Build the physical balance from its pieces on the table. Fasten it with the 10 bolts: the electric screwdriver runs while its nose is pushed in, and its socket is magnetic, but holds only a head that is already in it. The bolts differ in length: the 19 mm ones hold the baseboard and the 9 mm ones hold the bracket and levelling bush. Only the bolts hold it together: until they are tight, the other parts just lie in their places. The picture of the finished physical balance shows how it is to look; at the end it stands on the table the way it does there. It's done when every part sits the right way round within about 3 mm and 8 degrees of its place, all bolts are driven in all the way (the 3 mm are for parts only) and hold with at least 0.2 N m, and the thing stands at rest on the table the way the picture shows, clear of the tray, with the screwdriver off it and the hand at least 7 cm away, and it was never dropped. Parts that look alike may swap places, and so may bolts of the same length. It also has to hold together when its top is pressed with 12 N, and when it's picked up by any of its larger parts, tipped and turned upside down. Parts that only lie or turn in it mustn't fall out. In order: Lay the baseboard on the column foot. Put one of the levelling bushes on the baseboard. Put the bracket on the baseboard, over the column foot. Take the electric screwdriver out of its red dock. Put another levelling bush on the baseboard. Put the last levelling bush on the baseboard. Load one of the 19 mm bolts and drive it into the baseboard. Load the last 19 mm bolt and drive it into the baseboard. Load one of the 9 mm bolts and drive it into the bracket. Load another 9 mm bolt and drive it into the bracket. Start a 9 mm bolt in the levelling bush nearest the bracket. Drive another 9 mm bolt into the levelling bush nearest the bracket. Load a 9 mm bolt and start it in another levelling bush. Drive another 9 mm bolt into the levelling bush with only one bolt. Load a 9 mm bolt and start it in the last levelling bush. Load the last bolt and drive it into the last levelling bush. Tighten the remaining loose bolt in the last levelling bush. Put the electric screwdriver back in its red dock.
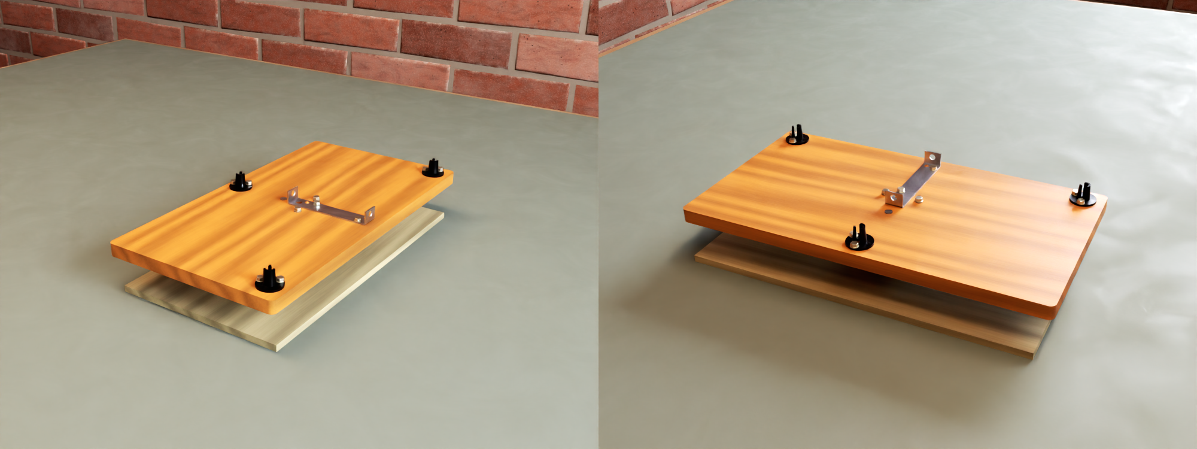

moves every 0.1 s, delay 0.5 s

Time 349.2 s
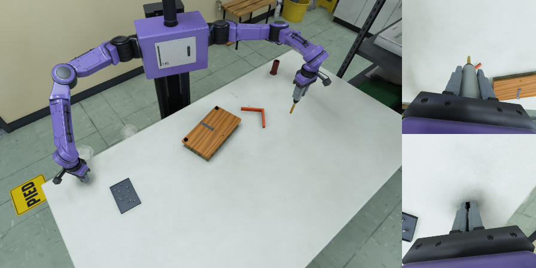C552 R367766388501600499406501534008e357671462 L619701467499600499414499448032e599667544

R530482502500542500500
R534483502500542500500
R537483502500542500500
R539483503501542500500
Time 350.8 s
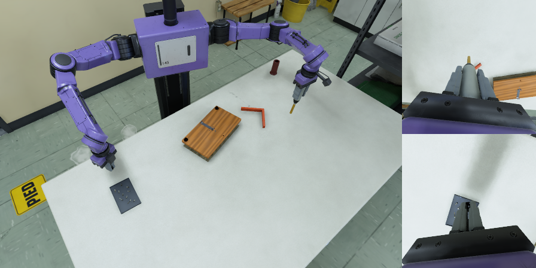C552 R403742389498600499544502590008e363655458 L619701467499600499414499448032e599666544

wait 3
R500500500 L500499501 B500500503
R504500499500499500500 L502499504500499500500 B500500509
R510500497500498500500 L505499510500498500500 B500500516
R517499495500497500500 L508499517500497500500 B500500524
R521499494500497500500 L510499521500497500500 B500500532
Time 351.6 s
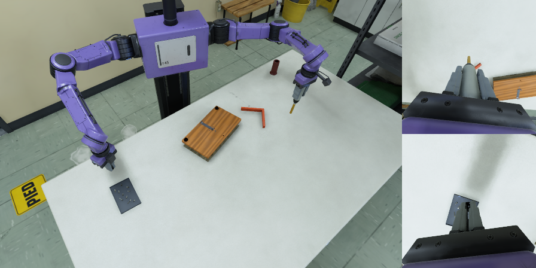C552 R403742389498600499544502590008e363655458 L619701467499600499414499448032e599666544

R522499494500496500500 L510499523500496500500 B500500539
R522499495500496500500 L509499523500496500500 B500500545
R521499496500496500500 L507499522500496500500 B500500551
R520500497500497500500e515502494 L506499521500496500500 B500500557
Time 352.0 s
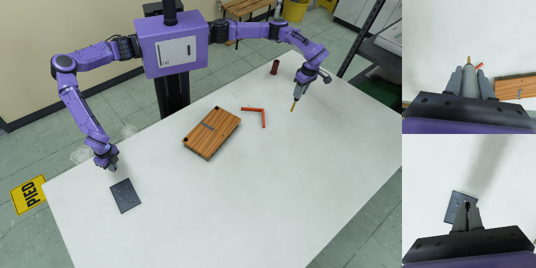C552 R408742387498600499541502591008e366655455 L621701471499600499416499446032e600666548

R520500498499497500500 L505499520500497501500 B500500562
R519499500499497500500 L503499519500497501500 B500500567
R517499501499497500500 L502498518500497500500 B500500572
R516499502500497500500 L500499518500497500500 B500500577
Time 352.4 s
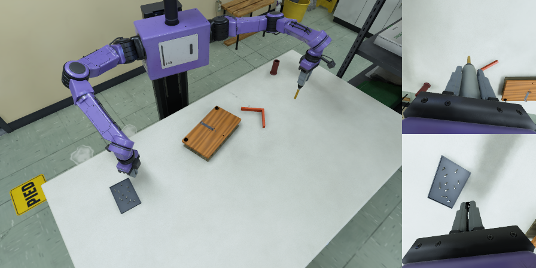C552 R434742380498600499527501596008e383654442 L631701497499600499425499433032e598666570

R514500502500497500500 L500499517500497500500 B500500580
R513499503 L499499514500498500500 B500500582
R509500502500498500500 L498498511 B500500584
R507500503 L497498508500499500500 B500500586
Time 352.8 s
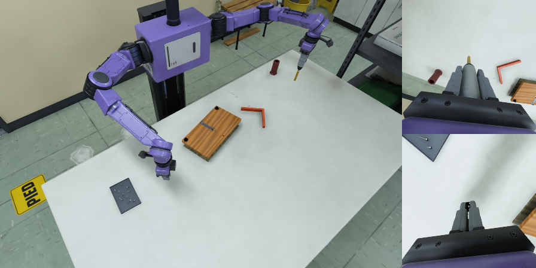C552 R472742378499600498505502600008e410654428 L638701535499600499442498419032e590668598

R505500503 L497498506 B500500587
R504499502500499499500 L498499505500499500500 B500500587
L498499503 B500500586
R500500500 L499499501 B500500585
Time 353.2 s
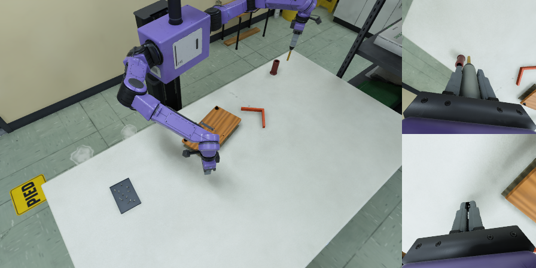C552 R516742386499600498479502598008e443654419 L635701582499600499466498406032e572668630

R498500499 L500498498 B500500584
R497500497500501500500 L501498496 B500500581
R496500496 L503498495500501500500 B500500578
R494500493500502500500 L505499493 B500500574
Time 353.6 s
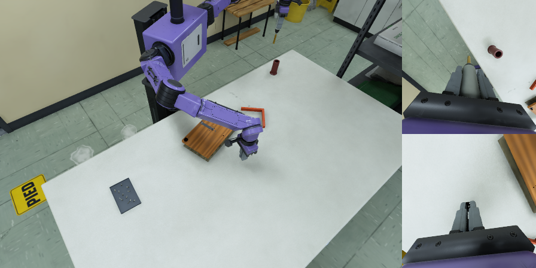C552 R562742409500600498450502587008e487654421 L617701632500600498495498400032e539668661

R493500492 L506499492500502500500 B500500570
R492500490500502500500e491502492 L508499490501502500500 B500500565
R492500488500502500500 L510498489501503500500 B500500560
R491499486500503500500 L512498489 B500500554
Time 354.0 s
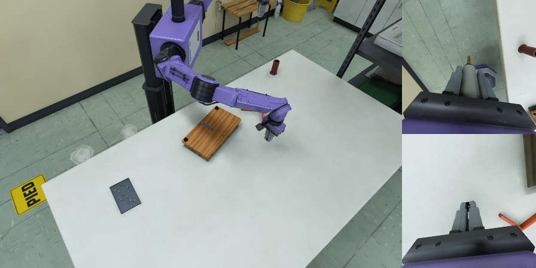C552 R589742433500600498433502574008e509654427 L596701662500600498516498401032e517668672

R491499484500503500500 L514498489500503499500 B500500548
R491500483500503500500 L515499488500503499500 B500500541
R491500482500503500500 L516499488500504500500 B500500534
R490500480500504500500 L518499487500504500500 B500500527
